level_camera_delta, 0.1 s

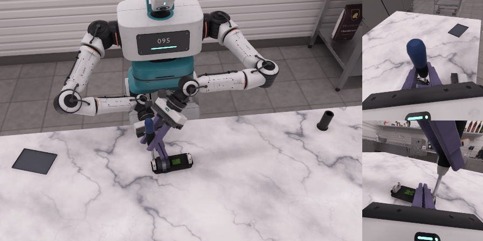R -63 1005 690, 40 22 -89, -91 0 -41, 4. L -118 911 676, -57 68 -46, -63 0 78, 30. Base. Camera 1821, 0 76 66, 100 0 0

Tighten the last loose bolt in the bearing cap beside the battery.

R499504500502500501503 L500499500500500500470 B500500500
